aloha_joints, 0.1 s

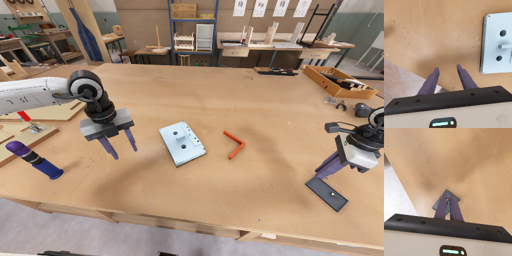R joints 69 71 -71 93 -96 91 -42, 446 -434 85, -2 1 -100, 90 -44 -3, 11. L joints 105 64 -105 114 -85 86 -91, 410 298 139, 0 0 -100, 64 -77 0, 58. Torso joints 318. Base. Camera 152 11 533, 72 9 -68, 13 -99 0
[1.831, 1.119, -1.833, 1.998, -1.482, 1.500, -1.592, 0.45, 1.206, 1.235, -1.232, 1.626, -1.669, 1.588, -0.739, 0.08, 0.318, 0.000, 0.000, 0.000]

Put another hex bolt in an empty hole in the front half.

[1.833, 1.119, -1.832, 1.998, -1.480, 1.502, -1.593, 0.45, 1.216, 1.215, -1.225, 1.703, -1.592, 1.574, -0.733, 0.05, 0.318, 0.000, 0.000, 0.000]
